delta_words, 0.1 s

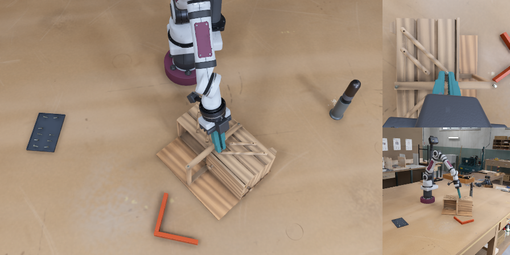R 73 938 467, 17 96 -23, -80 0 -61, 6. Camera 1090, -1 87 49, 100 1 0

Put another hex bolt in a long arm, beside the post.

R down 2 close 2
